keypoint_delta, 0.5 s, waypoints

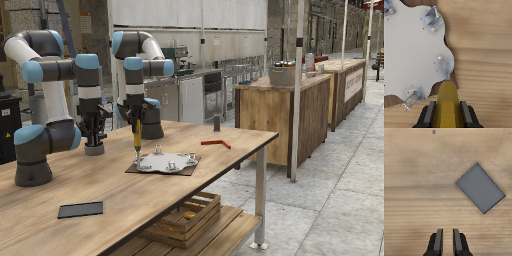R -364 344 1349, 0 100 0, -51 0 -86, 12. L -244 369 1631, 0 100 2, -44 2 -90, 29. Camera 576, 0 23 97, 100 2 0

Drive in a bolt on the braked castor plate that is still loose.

R500500500 L500504501506500511494500486
